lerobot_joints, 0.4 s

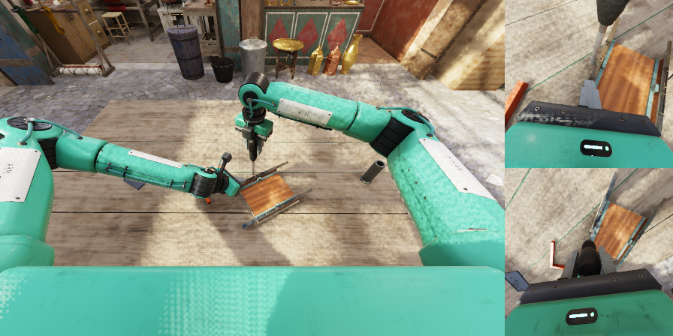R joints 80 18 -79 95 -98 98 106, 564 -4 195, -2 1 -100, -50 -86 0, 37. L joints 84 37 -121 121 14 -41 -100, 520 42 53, 50 -51 -70, -71 -70 0, 0. Torso joints 616. Base. Head 0 52. Camera 130 0 640, 61 0 -79, 0 -100 0
{"right_j1.pos": 80.1, "right_j2.pos": 18.0, "right_j3.pos": -79.2, "right_j4.pos": 94.9, "right_j5.pos": -98.1, "right_j6.pos": 98.2, "right_j7.pos": 105.8, "right_grip.pos": 34, "left_j1.pos": 84.0, "left_j2.pos": 36.7, "left_j3.pos": -121.1, "left_j4.pos": 120.5, "left_j5.pos": 13.9, "left_j6.pos": -40.6, "left_j7.pos": -100.3, "left_grip.pos": 0, "t1.pos": 616.5, "forward.pos": 0.0, "left.pos": 0.0, "turn_left.pos": 0.0, "pan.pos": 0.0, "tilt.pos": 52.0}

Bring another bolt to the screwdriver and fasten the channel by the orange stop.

{"right_j1.pos": 80.0, "right_j2.pos": 18.3, "right_j3.pos": -79.1, "right_j4.pos": 95.3, "right_j5.pos": -98.0, "right_j6.pos": 98.1, "right_j7.pos": 105.9, "right_grip.pos": 25, "left_j1.pos": 83.9, "left_j2.pos": 36.2, "left_j3.pos": -121.4, "left_j4.pos": 119.9, "left_j5.pos": 14.4, "left_j6.pos": -40.5, "left_j7.pos": -100.4, "left_grip.pos": 0, "t1.pos": 616.0, "forward.pos": 0.0, "left.pos": 0.2, "turn_left.pos": 0.0, "pan.pos": 0.1, "tilt.pos": 52.0}
